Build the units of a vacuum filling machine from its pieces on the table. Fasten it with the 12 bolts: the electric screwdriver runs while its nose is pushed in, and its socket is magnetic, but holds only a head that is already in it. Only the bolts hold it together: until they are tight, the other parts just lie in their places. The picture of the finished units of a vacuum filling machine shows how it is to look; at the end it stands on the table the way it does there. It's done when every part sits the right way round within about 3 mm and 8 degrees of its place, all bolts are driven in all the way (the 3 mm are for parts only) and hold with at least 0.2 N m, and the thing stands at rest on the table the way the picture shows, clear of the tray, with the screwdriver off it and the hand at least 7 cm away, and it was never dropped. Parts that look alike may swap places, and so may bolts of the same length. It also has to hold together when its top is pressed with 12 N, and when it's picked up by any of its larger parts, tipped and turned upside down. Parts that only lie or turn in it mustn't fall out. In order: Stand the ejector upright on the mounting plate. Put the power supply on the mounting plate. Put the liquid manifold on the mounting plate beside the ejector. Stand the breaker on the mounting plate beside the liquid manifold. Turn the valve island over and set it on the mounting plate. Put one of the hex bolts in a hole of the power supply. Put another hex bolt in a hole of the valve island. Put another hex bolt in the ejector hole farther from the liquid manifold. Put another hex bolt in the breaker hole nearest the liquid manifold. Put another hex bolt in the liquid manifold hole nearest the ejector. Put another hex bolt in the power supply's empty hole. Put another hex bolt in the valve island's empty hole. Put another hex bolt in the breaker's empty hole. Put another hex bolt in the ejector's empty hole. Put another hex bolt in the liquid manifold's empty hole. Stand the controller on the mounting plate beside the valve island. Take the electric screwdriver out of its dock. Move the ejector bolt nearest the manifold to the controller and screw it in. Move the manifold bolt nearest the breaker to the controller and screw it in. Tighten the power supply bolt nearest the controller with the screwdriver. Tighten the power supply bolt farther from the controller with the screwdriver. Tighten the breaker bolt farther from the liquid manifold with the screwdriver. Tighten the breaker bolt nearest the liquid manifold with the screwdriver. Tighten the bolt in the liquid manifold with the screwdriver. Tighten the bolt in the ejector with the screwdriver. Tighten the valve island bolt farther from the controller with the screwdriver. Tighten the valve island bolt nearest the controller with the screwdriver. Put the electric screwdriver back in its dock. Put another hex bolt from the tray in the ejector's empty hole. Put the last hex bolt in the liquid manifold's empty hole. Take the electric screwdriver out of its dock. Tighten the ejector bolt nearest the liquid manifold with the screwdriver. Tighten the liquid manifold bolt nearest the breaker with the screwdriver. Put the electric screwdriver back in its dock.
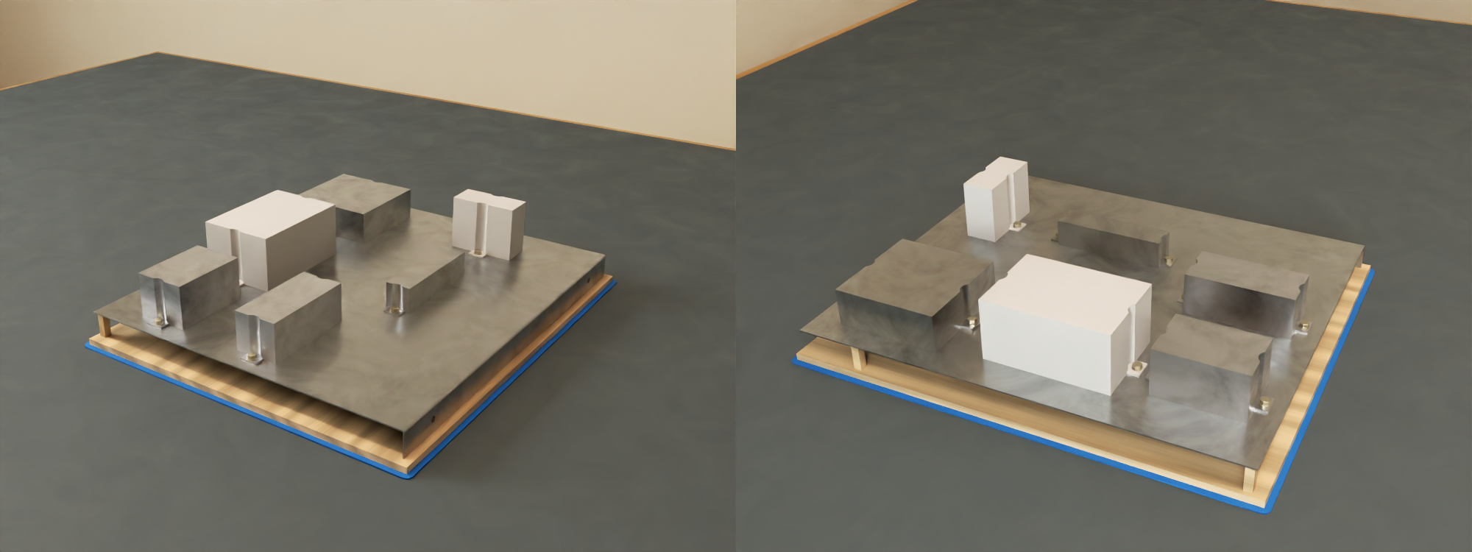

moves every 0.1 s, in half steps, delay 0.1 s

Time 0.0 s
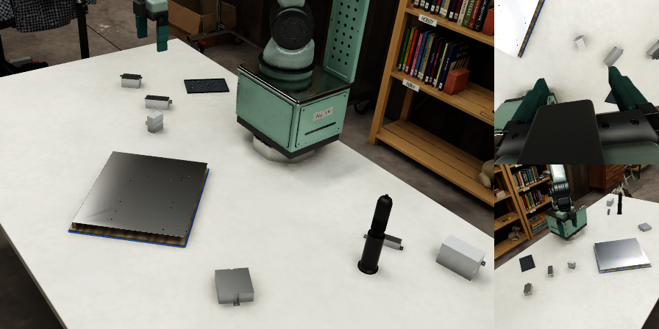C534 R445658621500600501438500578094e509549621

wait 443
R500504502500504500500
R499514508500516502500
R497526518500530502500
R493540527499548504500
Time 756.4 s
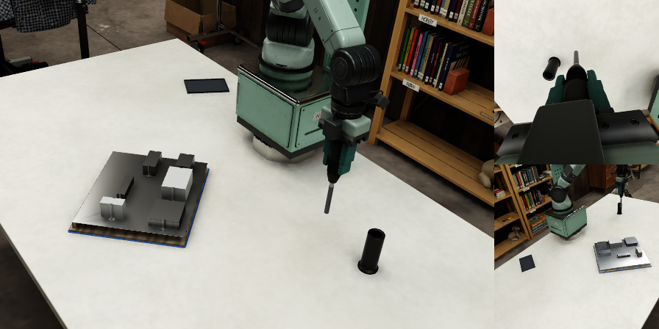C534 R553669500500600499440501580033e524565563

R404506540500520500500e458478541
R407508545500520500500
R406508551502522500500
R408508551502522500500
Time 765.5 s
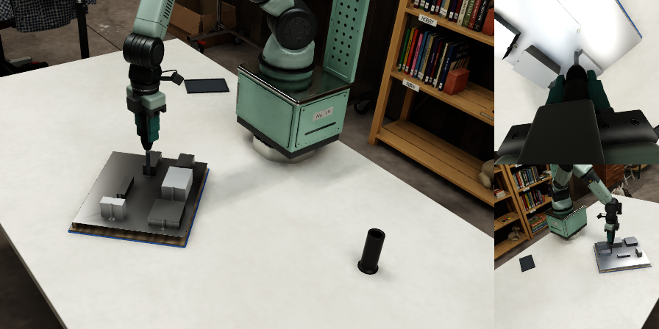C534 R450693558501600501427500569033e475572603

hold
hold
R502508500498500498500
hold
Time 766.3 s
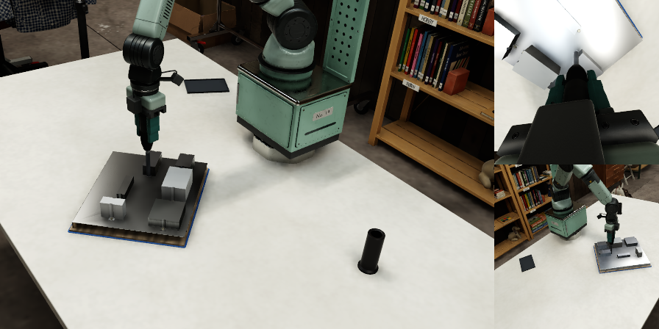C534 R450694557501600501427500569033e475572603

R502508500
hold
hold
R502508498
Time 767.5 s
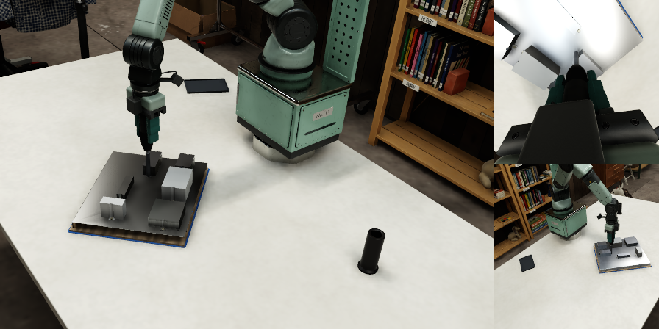C534 R450694557501600501427500569033e474573603

hold
hold
hold
R502508498
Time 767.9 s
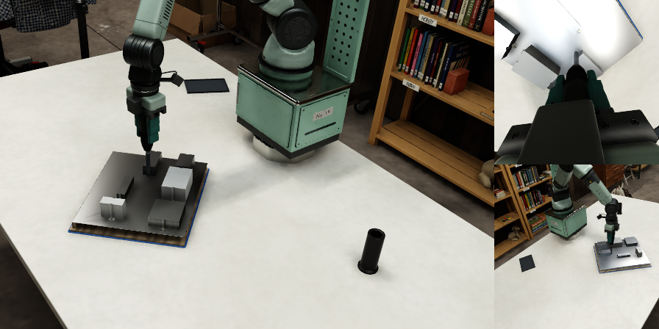C534 R450694558501600501427500569033e474573603

hold
hold
Re547482427
hold
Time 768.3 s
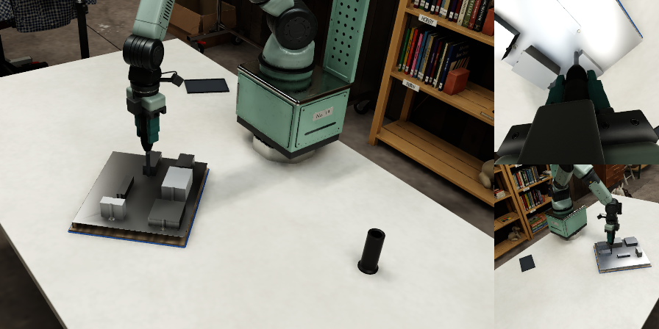C534 R450694558502600501427500569033e478571598

hold
hold
R502508500
R502502500
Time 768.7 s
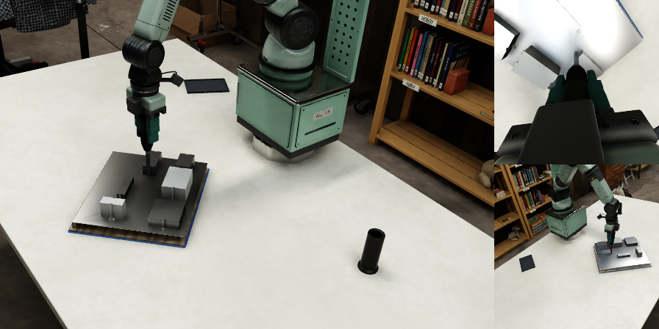C534 R450694557501600501427500569033e481570594

R504488499
R505472497
R503452492
R495444485498510498500
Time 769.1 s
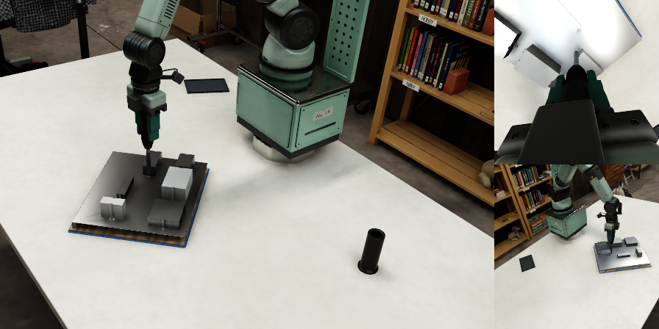C534 R451690557502600501427501569033e484567596

R485454469500530498500
R478470453500548500500
R475488445500558500500
R472498440500566500500
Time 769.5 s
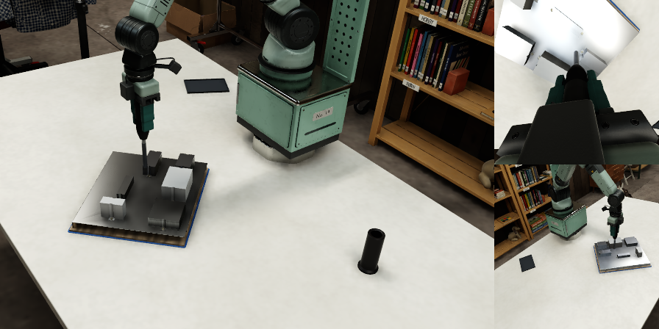C534 R447682549503600500448501585033e485567591

R471502442502568500500
R472504440502568500500
R472504438500568500500
R473508445500562500500
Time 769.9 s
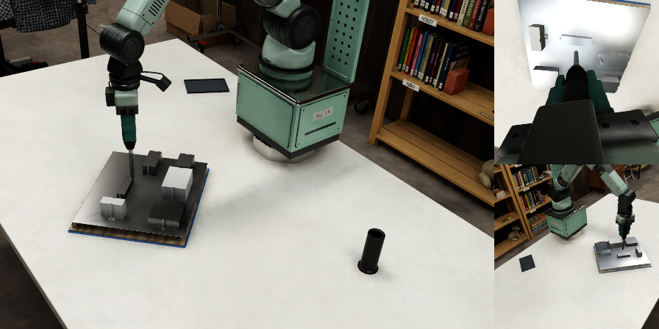C534 R441682536503600500497500600033e484574580

R475518455502552502500
R483526469502536502500
R493532483500518500500
R498526498
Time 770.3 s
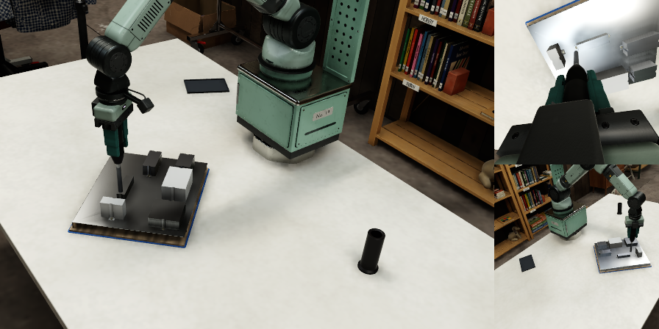C534 R436687528502600500530499595033e483581573

hold
R500500500
hold
hold
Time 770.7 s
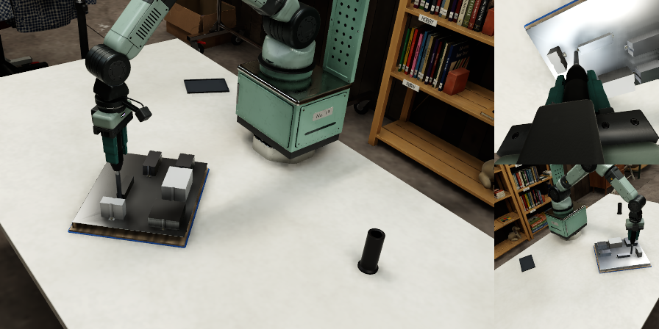C534 R436690528502600499531500595033e482581572

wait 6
R501502504500500502500
R503504509
R503506509
R499506506
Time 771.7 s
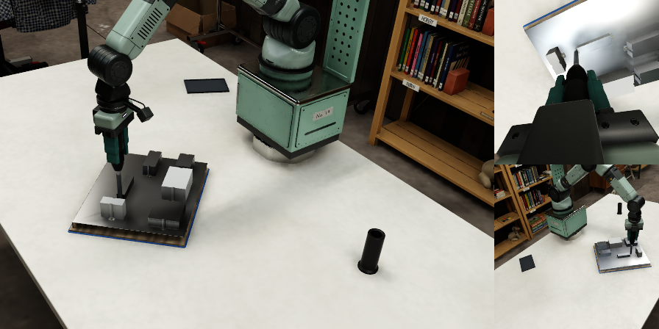C534 R437691529501600499531500595033e483581573

R500504502
hold
R500500500500498500500
hold
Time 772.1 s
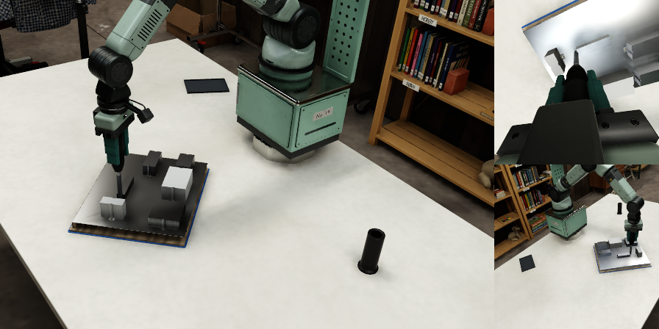C534 R437692529501600499530500595033e482581573

R500498500500500500500
hold
R500500500
R500502500500494500500
R498502502500480500500
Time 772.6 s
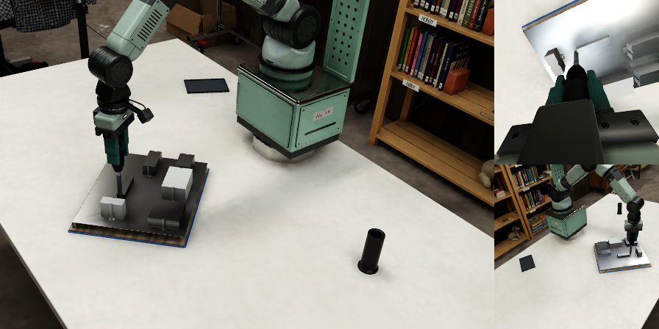C534 R437692529501600499530500596033e482581573

R498504500500468500500
R498502500500464500500
R500502498498462502500
R502502498498462502500
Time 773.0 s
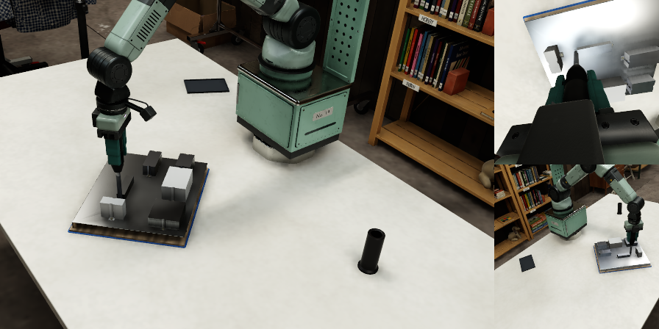C534 R436692529502600500507500600033e480582574

R502498498500464500500
R502500498498464500500
R504500501498464500500
R504502501498462500500
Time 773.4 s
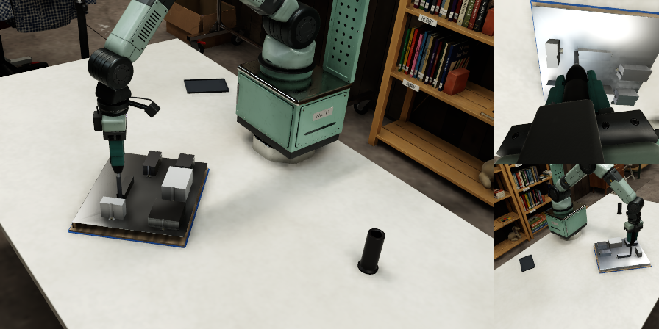C534 R437692529501600500479500598033e479582576

R502502502498464498500
R500502502498464498500
R500502502498464498500
R500502502500462498500
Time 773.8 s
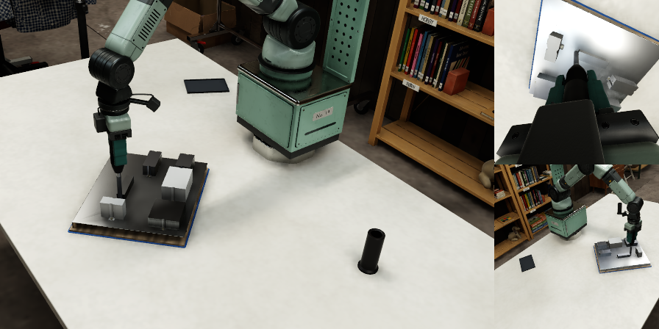C534 R437692530501600500453500588033e478582578

R498502502500462498500
R498502500500464500500
R498502498500470500500
R500502498500484500500
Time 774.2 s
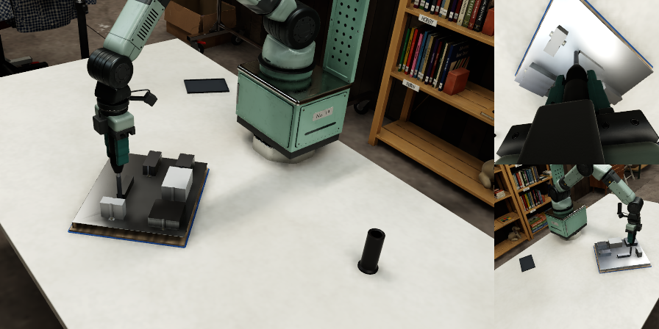C534 R437692530501600500430500572033e476583580

R502502498
hold
R502500498
hold
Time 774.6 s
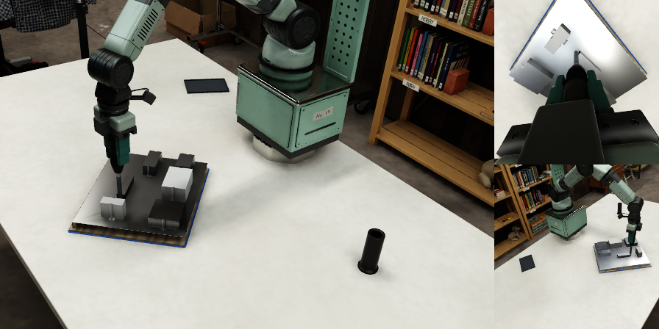C534 R437692530501600501427500569033e476583580

hold
hold
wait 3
Re513498484
hold
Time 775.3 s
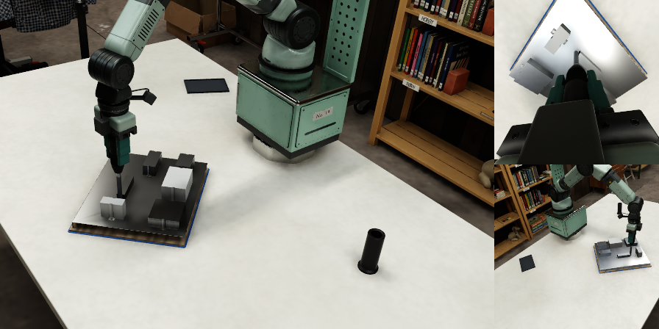C534 R437692530501600501428500569033e477583578

hold
hold
R500502500
R500504500
R500506500
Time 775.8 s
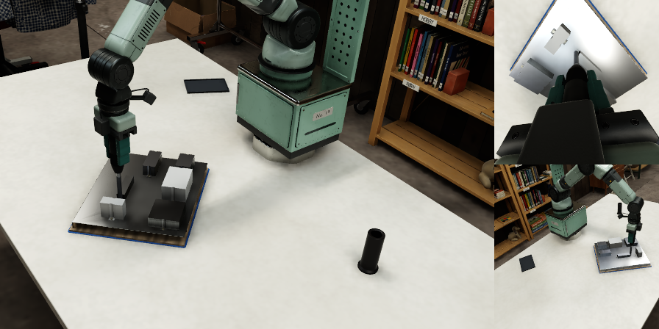C534 R437692530501600501428500569033e478582577

R502508498
hold
R500508500
R500508500
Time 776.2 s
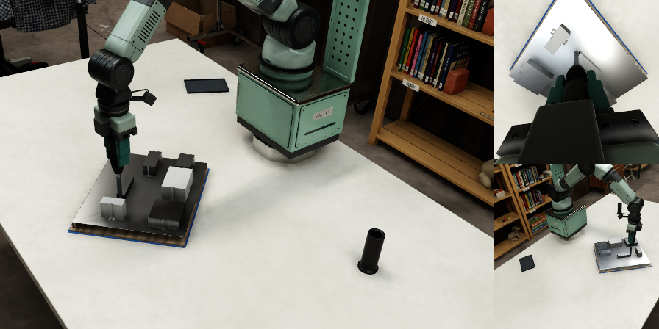C534 R437693529501600501428500569033e478583577

hold
R502508500
hold
hold
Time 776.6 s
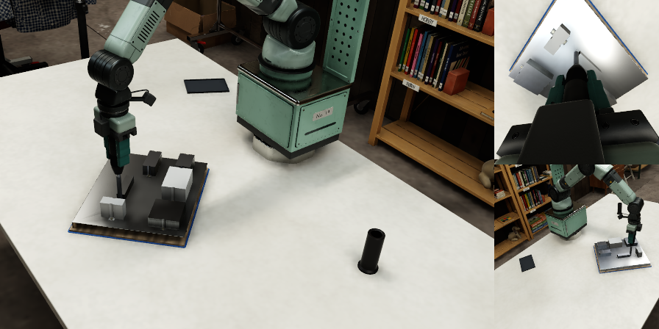C534 R437693530501600501428500569033e478583577

R502508498
hold
R502510500
hold
